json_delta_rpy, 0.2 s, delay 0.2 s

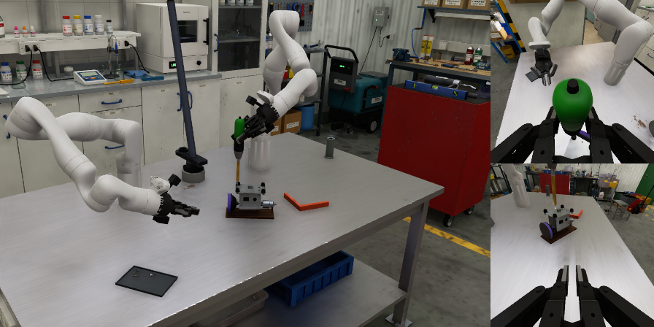R 459 -317 132, 0 90 -43, 100 3 6, 11. L 395 -71 318, -20 -81 -55, -97 24 0, 34. Camera 1560 -1043 804, -71 61 -36, 64 77 4

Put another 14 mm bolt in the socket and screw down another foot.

{"right": {"position": {"x": 3.8, "y": -27.9, "z": -5.1}, "rotation": {"roll": -8.0, "pitch": -0.9, "yaw": 1.3}}, "left": {"position": {"x": -0.4, "y": 0.5, "z": -1.6}, "grip": 0.00}}
